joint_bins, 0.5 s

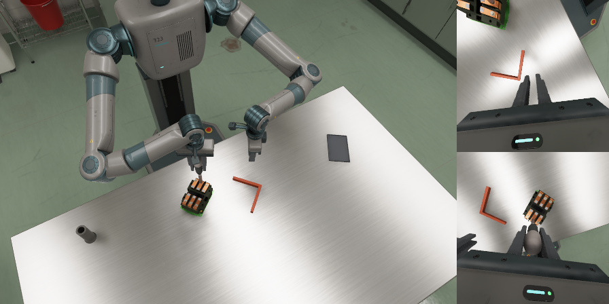R joints 66 29 -65 117 -104 110 111, 515 -108 208, 0 1 -100, -50 -87 -1, 34. L joints 64 30 -70 111 71 -103 136, 545 117 152, 0 0 -100, -88 48 0, 17. Torso joints 752. Base. Camera 1089 -296 1293, -46 25 -85, 48 88 0

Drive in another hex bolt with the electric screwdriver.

127 128 127 127 127 127 127 48 128 128 128 128 128 128 128 33 128 128 128 128
